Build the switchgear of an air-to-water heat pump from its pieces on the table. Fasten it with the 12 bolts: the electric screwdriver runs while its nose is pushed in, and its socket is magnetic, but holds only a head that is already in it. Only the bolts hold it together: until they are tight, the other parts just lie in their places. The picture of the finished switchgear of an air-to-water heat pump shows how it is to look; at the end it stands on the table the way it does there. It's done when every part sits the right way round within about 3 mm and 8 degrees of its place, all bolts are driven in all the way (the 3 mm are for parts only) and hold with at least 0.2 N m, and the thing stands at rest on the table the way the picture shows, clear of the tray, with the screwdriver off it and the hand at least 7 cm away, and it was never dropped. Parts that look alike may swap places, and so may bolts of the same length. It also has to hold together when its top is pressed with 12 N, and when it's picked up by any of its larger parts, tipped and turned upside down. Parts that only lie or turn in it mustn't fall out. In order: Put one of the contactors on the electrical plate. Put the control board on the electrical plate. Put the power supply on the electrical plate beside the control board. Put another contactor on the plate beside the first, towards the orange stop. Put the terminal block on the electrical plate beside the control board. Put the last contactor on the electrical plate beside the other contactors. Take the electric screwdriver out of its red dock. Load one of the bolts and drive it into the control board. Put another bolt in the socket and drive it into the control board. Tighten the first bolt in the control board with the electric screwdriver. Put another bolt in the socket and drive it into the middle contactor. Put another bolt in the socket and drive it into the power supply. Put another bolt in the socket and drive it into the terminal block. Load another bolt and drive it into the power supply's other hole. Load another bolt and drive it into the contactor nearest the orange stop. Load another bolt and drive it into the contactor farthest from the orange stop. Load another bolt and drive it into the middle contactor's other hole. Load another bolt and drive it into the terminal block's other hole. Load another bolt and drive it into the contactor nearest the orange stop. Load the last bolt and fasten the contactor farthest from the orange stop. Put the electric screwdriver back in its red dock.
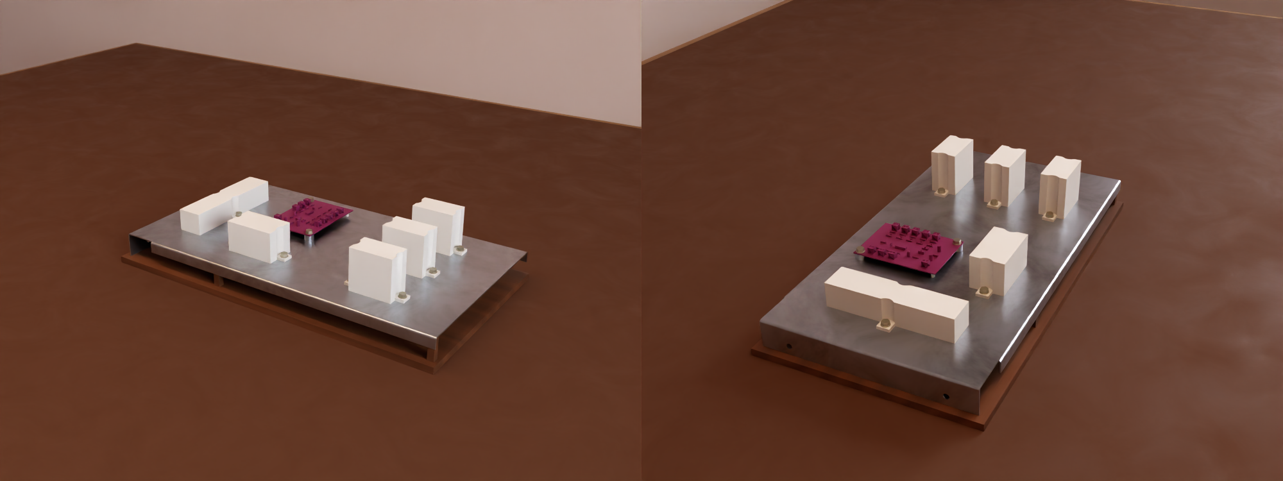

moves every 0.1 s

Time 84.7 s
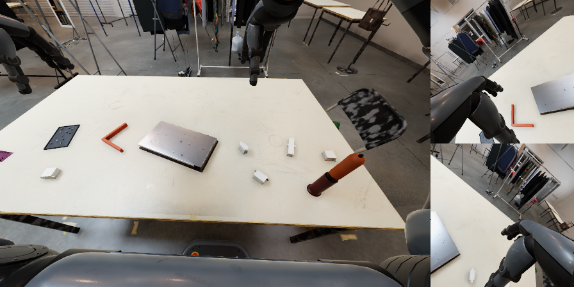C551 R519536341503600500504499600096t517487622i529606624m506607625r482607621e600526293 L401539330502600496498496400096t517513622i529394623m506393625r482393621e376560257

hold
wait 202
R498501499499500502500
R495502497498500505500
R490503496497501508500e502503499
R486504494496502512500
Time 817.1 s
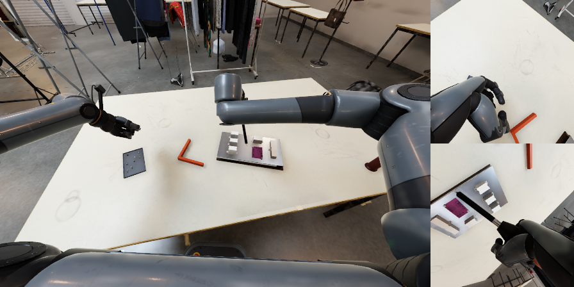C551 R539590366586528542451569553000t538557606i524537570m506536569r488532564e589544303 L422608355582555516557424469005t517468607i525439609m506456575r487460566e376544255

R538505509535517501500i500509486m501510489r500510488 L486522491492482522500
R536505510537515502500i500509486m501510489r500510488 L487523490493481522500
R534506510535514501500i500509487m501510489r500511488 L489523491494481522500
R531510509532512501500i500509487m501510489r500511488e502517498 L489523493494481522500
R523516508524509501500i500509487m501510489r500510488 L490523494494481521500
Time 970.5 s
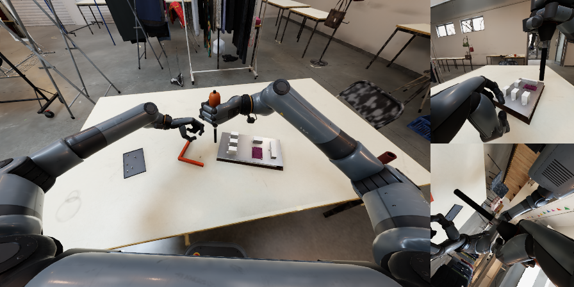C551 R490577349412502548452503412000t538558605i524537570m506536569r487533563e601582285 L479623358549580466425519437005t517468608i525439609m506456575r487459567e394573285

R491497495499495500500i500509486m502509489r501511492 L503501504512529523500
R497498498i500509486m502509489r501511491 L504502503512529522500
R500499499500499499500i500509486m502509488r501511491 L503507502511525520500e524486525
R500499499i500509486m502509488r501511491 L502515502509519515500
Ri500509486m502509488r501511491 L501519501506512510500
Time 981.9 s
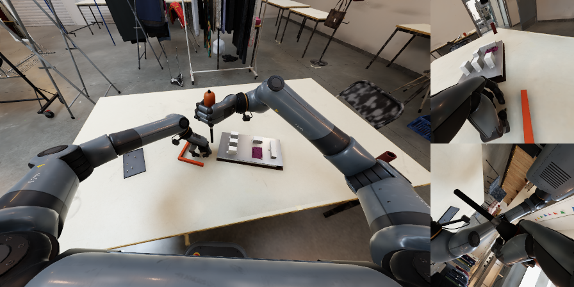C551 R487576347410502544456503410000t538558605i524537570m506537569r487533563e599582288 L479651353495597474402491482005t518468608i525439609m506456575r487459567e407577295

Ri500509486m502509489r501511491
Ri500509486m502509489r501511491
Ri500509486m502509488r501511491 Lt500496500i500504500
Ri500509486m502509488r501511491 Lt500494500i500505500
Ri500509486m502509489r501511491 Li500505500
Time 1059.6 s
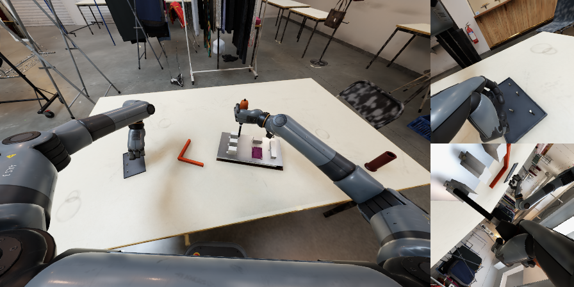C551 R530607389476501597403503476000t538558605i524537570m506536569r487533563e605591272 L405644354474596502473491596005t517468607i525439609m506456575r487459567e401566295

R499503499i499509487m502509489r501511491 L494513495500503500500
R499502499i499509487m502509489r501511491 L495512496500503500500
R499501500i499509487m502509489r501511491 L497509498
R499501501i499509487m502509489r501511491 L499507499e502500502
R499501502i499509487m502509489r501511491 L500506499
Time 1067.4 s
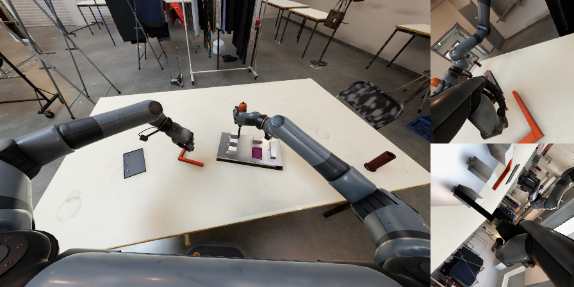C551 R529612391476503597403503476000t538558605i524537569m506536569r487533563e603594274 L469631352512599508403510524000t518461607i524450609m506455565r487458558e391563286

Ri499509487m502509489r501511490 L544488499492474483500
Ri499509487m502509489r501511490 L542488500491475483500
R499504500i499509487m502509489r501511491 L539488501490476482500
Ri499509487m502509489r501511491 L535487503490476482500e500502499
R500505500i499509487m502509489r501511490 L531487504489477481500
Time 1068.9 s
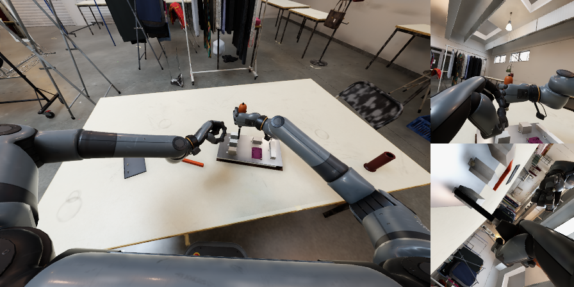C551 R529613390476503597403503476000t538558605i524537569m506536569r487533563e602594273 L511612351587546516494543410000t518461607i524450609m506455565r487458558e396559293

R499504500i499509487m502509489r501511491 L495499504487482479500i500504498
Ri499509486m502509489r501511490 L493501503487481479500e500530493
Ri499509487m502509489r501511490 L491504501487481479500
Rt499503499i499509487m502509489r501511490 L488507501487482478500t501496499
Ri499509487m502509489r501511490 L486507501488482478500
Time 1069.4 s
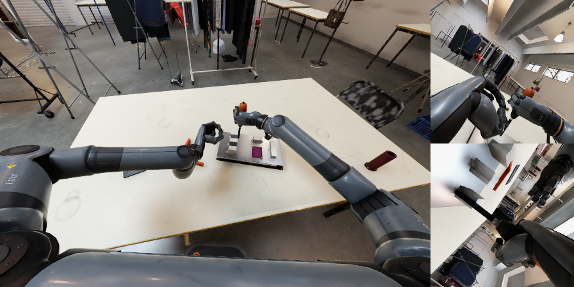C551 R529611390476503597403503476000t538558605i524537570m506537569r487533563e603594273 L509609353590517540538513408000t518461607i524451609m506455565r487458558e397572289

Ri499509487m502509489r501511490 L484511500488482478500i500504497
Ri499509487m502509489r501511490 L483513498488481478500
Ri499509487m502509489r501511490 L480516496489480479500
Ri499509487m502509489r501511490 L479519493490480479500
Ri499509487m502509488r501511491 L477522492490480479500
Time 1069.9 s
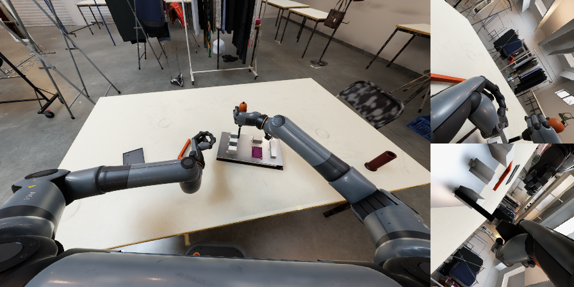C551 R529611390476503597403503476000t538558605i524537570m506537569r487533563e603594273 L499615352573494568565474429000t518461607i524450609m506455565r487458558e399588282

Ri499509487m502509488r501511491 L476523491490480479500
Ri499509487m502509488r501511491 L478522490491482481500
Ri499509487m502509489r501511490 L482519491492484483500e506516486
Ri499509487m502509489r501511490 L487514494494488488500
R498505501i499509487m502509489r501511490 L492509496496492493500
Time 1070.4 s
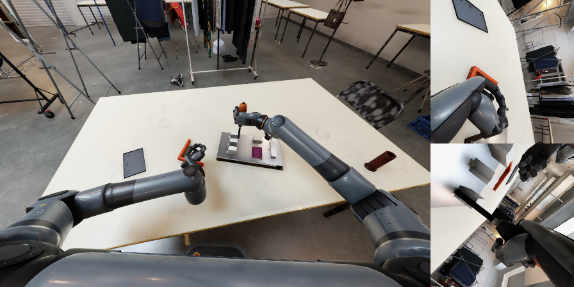C551 R529612390476503597403503476000t538558605i524537570m506536569r487533563e603594273 L488624349545487588569442456000t518461607i524450609m506455565r487458558e402598273

Ri499509487m502509489r501511491 L496504499
Ri499509487m502509489r501511491 L499501501500499499500t500496498
Ri499509487m502509489r501511491
Ri499509487m502509489r501511491 L500501501
Ri499509487m502509489r501511491
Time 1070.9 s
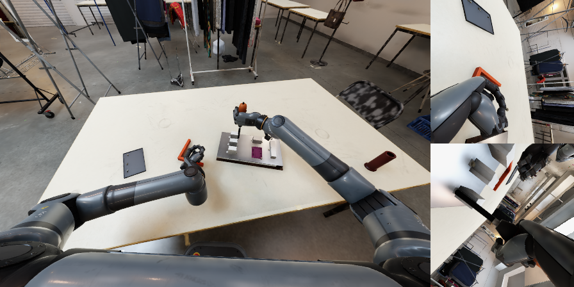C551 R529612390476503597403503476000t538558605i524537570m506536569r487533563e602594273 L487624349541486590569440459000t517461607i524450609m506455565r487458558e403599273

R499503500i499509487m502509489r501511491
R499495499i499509487m502509489r501511491
R500487498i499509486m502509489r501511491
R500488498i499509486m502509489r501511491
R500492498i499509486m502509489r501511490
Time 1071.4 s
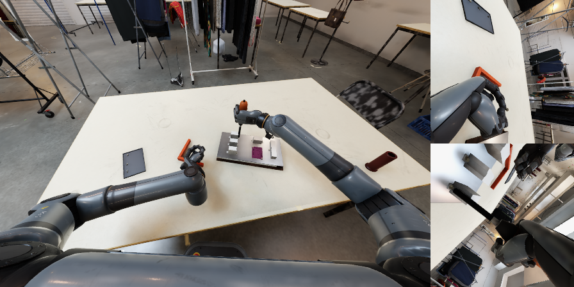C551 R530608389476502597403503476000t538558605i524537570m506536569r487533563e605592272 L487625348541487590569440459000t517461607i524450609m506455565r487458558e403599272

Ri499509487m502509489r501511490
Ri499509487m502509489r501511491
R500500500i499509487m502509489r501511491
Ri499509486m502509489r501511491
Ri499509486m502509489r501511491
Ri499509487m502509489r501511491
Ri499509487m502509489r501511491
Ri499509487m502509489r501511491
Ri499509486m502509489r501511491
Ri499509486m502509489r501511491
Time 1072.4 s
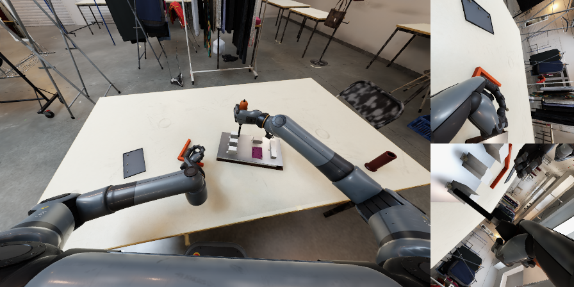C551 R530608389476501597403503476000t538558605i524537570m506536569r487533563e605592272 L487625348541487590569440459000t517461607i524450609m506455565r487458558e403599272

Ri499509487m502509489r501511491
Ri499509487m502509489r501511491
Ri499509487m502509489r501511491
Ri499509486m502509489r501511491
Ri499509486m502509489r501511491
Ri499509487m502509489r501511491
Ri499509487m502509489r501511491
Ri499509487m502509489r501511491
Ri499509486m502509489r501511491
Ri499509486m502509489r501511491
Ri499509487m502509489r501511491
Ri499509487m502509489r501511491
Ri499509487m502509489r501511491
Ri499509486m502509489r501511491
Ri499509486m502509489r501511491
Ri499509487m502509489r501511491
Ri499509487m502509489r501511491
Ri499509487m502509489r501511491
Ri499509486m502509489r501511491
Ri499509486m502509489r501511491
Ri499509487m502509489r501511491
Ri499509487m502509489r501511491
Ri499509487m502509489r501511491
Ri499509486m502509489r501511491
Ri499509486m502509489r501511491
Ri499509487m502509489r501511491
Ri499509487m502509489r501511491
Ri499509487m502509489r501511491
Ri499509486m502509489r501511491
Ri499509486m502509489r501511491
Ri499509487m502509489r501511491
Ri499509487m502509489r501511491
Ri499509487m502509489r501511490
Ri499509486m502509489r501511490
Ri499509486m502509489r501511491
Ri499509487m502509489r501511491
Ri499509487m502509489r501511491
Ri499509487m502509489r501511491
Ri499509487m502509489r501511491
Ri499509487m502509489r501511491
Ri499509486m502509489r501511491
Ri499509486m502509489r501511491
Ri499509487m502509489r501511491
Ri499509487m502509489r501511491
Ri499509487m502509489r501511491
Ri499509487m502509489r501511491
Ri499509486m502509489r501511491
R500495500i499509486m502509489r501511491
R500489500i499509487m502509489r501511491
R499480499i499509487m502509489r501511491e512479507
R498471499i499509487m502509489r501511491
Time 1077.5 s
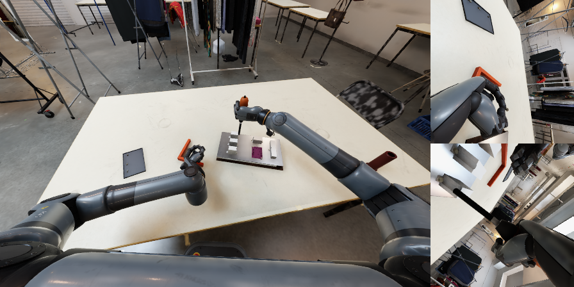C551 R529602389476501597403503476000t538558605i524537570m506536569r487533563e607588274 L487625348541487590569440459000t517461607i524450609m506455565r487458558e403599272

R488472493499495500500i499509487m502509489r501511491
R474479484499489500500i499509486m502509489r501511491e497499504
R464486477499485500500i499509486m502509489r501511491
R462488476500483500500i499509487m502509489r501511491e488510506
R460489477500481500500i499509487m502509489r501511491
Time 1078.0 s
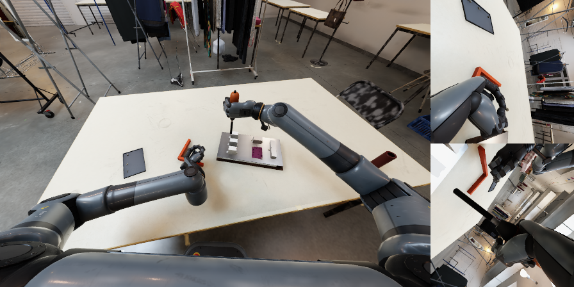C551 R513593380454501589411503454000t538558605i524537570m506536569r487533563e606587277 L487625348541487590569440459000t517461607i524450609m506455565r487458558e403599272

R459488478500481500500i499509487m502509489r501511491
R459489477499481500500i499509486m502509489r501511491e483502515
R459490475499482500500i499509486m502509489r501511491
R459489473499482500500i499509487m502509489r501511491
R459489474499481499500i499509487m502509489r501511491e480498519
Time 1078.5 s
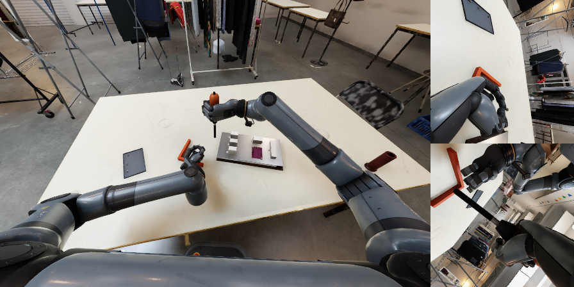C551 R490587366427501568432502427000t538558605i524537570m506536569r487533563e596590284 L487625348541487590569440459000t517461607i524450609m506455565r487458558e403599272

R460489476500482499500i499509487m502509489r501511491
R462492477500483500500i499509486m502509489r501511491
R469497480499485500500i499509486m502509489r501511491
R477503485499489499500i499509487m502509489r501511491e483498511
R487508491499494499500i499509487m502509489r501511491
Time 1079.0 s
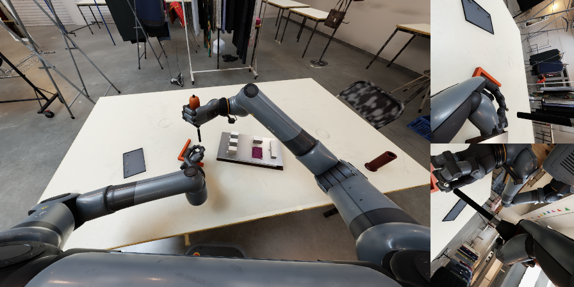C551 R473586356412501547453502412000t538558605i524537570m506536569r487533563e585589292 L487625348541487590569440459000t517461607i524450609m506455565r487458558e403599272

R495510497i499509487m502509489r501511490
R499508499500499499500i499509486m502509489r501511490
Ri499509486m502509489r501511491
Ri499509487m502510489r501511491
Ri499509487m502510489r501511491
Ri499509487m502509489r501511491
Ri499509486m502509489r501511491
Ri499509486m502509489r501511491
Ri499509487m502509489r501511491
Ri499509487m502509489r501511491
Ri499509487m502509489r501511491
Ri499509486m502509489r501511491
Ri499509486m502509489r501511491
Ri499509487m502509489r501511491
Ri499509487m502509489r501511491
Ri499509487m502509489r501511491
Ri499509486m502509489r501511491
Ri499509486m502509489r501511491
Ri499509487m502509489r501511491
Ri499509487m502509489r501511491
Ri499509487m502509489r501511491
Ri499509486m502509489r501511491
Ri499509486m502509489r501511491
Ri499509487m502509489r501511491
Ri499509487m502509489r501511491
Ri499509487m502509489r501511491
Ri499509486m502509489r501511491
Ri499509486m502509489r501511491
Ri499509487m502509489r501511491
Ri499509487m502509489r501511491 L500499500
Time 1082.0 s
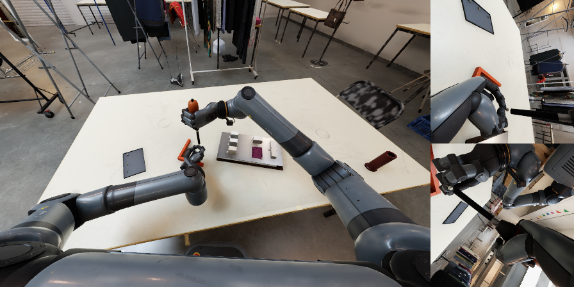C551 R473589356411502546454503411000t538558605i524537570m506536569r487533563e583590292 L487625348541487590569440459000t517461607i524450609m506455565r487458558e403599272

Ri499509487m502509489r501511491 L501497500502500500500
Ri499509486m502509489r501511491 L502495500504500500500
Ri499509486m502509489r501511491 L503495500505500499500
Ri499509487m502509489r501511491 L502496500504500499500
Ri499509487m502509489r501511491 L501497499502500500500
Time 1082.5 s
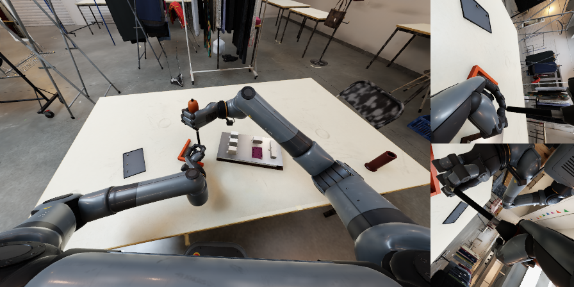C551 R473589356411502546454502411000t538558605i524537570m506536569r487533563e583590292 L488622348541481589568442456000t517461607i524450609m506455565r487458558e404600272

Ri499509487m502509489r501511491 L500497499
Ri499509486m502509489r501511491 L499498499
Ri499509486m502509489r501511491 L498498499
Ri499509487m502509489r501511491 L497498500
Ri499509487m502509489r501511491
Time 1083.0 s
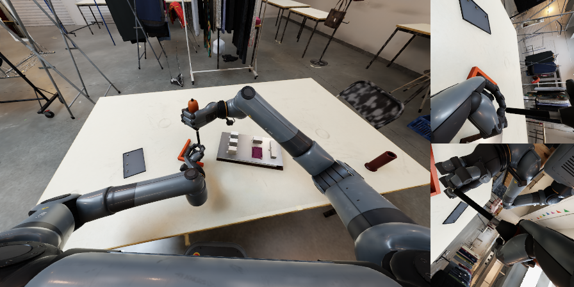C551 R473589356411502546454503411000t538558605i524537570m506536569r487533563e583590292 L487622348541481589568442456000t517461607i524450609m506455565r487458558e403600272

Ri499509486m502509489r501511491 L500499501
Ri499509486m502509489r501511491 L501499502
Ri499509486m502509489r501511491 L502499502
Ri499509487m502509489r501511491 L503499500
Ri499509487m502509489r501511491
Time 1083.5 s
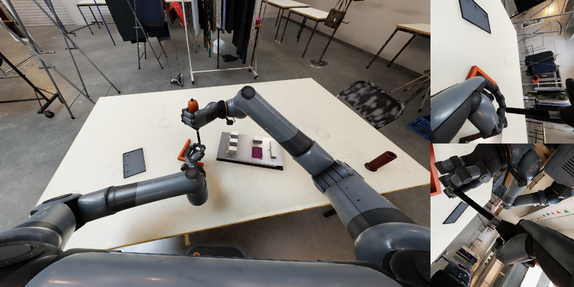C551 R473589356411502546454503411000t538558605i524537570m506536569r487533563e583590292 L488622349541480589568442456000t517460607i524450609m506455565r487458558e403600272

Ri499509487m502509489r501511491 L501500498500501500500
Ri499509487m502509489r501511491 L499500498500505500500
R499499499500497500500i499509487m502509489r501511491 L498500499500510500500
R498499495500488500500i499509487m502509489r501511491 L497500500499513501500e480479501
R497499492499479500500i499509486m502509489r501511491 L497500500498516502500
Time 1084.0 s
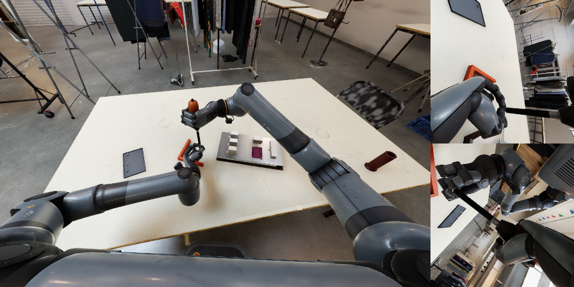C551 R472589354406502535465503406000t538558605i524537570m506536569r487533563e581589294 L487622348555481582561442446000t516460607i524450609m506455565r487458558e398595272

R497499491499475500500i499509486m502509489r501511491 L497501501497520502500
R497499491500478500500i499509486m502509489r501511491e473484517 L498500501497520502500
R498498495500491500500i499509487m502509489r501511491 L499500499498508501500
R500498501500505499500i499509487m502509489r501511491 L500499498499495501500
R502499504500514499500i499509486m502509489r501511491 L502499497500486501500
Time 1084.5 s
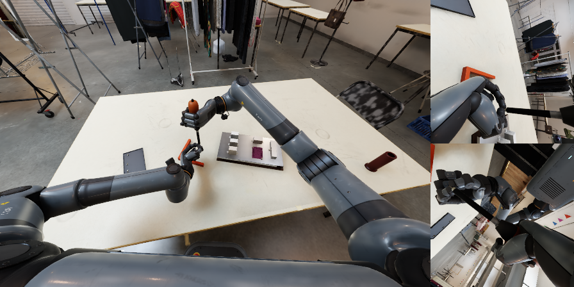C551 R471589352402502519481503402000t538558605i524537570m506536569r487533563e573586298 L487622347565486574555442440000t517460607i524450609m506455565r487458558e391586271

R503499506500519499500i499509486m502509489r501511491e525510486 L503499498500481500500
R503500508500522499500i499509486m502509489r501511491 L502500498500478500500
R504500509500524499500i499509487m502509489r501511491 L502500499500476500500e534531507
R505499509500524500500i499509487m502509489r501511491e527503484 L503499499500476500500
R507499508500524500500i499509486m502509489r501511491 L504499499500476500500e542532498
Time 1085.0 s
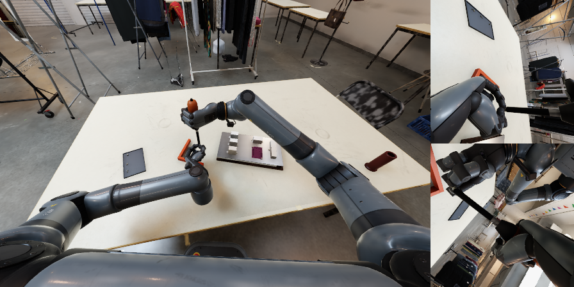C551 R473589358418502557443503418000t538558605i524537570m506536569r487533563e585590291 L487622348531486594574442467000t516460607i524451609m506455565r487458558e406601274

R508500508500525499500i499509486m502509489r501511491 L503499500500475500500e548537488
R507500505500521500500i499509486m502509489r501511491e527479497 L501499500500478500500e544531484
R504499501501509501500i499509487m502509489r501511491 L500499500500491500500e521517486
R499499497501495500500i499509487m502509489r501511491 L499500499500505500500e495505485
R495499495500485500500i499509486m502509489r501511491 L498500499500515500500
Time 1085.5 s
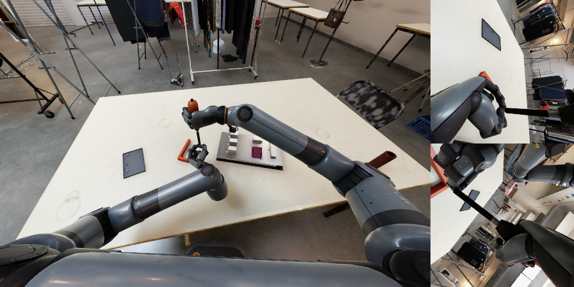C551 R475589359428502569431503428000t538558605i524537570m506536569r487533563e593586289 L487622349515486598579442479000t516460607i524451609m506455565r487458558e420613267

R493498493499479500500i499509486m502509489r501511491 L497500500500521500500
R494499492499476500500i499509486m502509489r501511491e475505511 L497500500500523500500
R494498491500476500500i499509487m502509489r501511491 L498500500500523500500i500503498
R495498492500477500500i499509487m502509489r501511491 L498500501500523500500
R496498493500480500500i499509487m502509489r501511491 L498500501500520500500i500504498
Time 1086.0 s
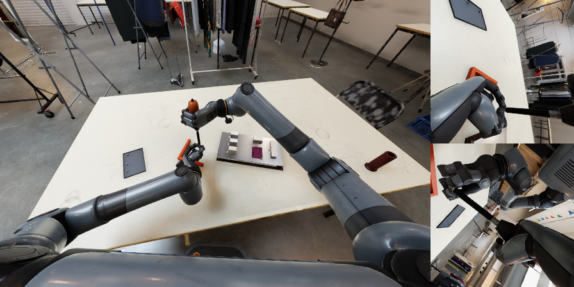C551 R472589354406501534466503406000t538558605i524537570m506536569r487533563e580589294 L487622348553486584564442450000t516460607i524451609m506455565r487458558e400602263

Ri499509486m502509489r501511490 L499500500500511500500
R499498498499496499500i499509486m502509489r501511490
Ri499509486m502509489r501511491e501496502 L501500499500501500500
Ri499509487m502509489r501511491
Ri499509487m502509489r501511491
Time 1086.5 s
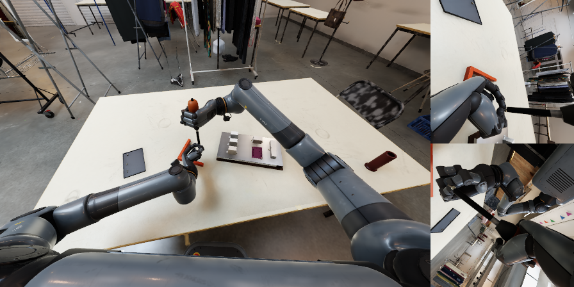C551 R471588354404501528472502404000t538558605i524537570m506536569r487533563e577587296 L487622348558486580560442446000t516460607i524451609m506455565r487458558e396598263

Ri499509487m502509489r501511491 L499499500
Ri499509486m502509489r501511491
Ri499509486m502509489r501511491 L500500500t502498499i500503498m500500501
Ri499509487m502509489r501511491 L501501500r500500501
Ri499509487m502509489r501511491 L501503499500496500500m500501502r500500502
